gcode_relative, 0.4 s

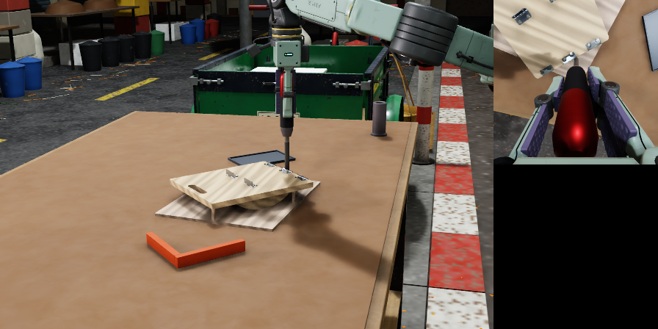R 708 77 185, 1 -1 -100, 31 -95 1, 29. Base. Camera 386 1511 483, 27 -92 -28, -96 -27 -2

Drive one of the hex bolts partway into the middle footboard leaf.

G91 G1 X0.0 Y0.2 Z-0.9 A0.0 B0.0 C0.0 S15.0
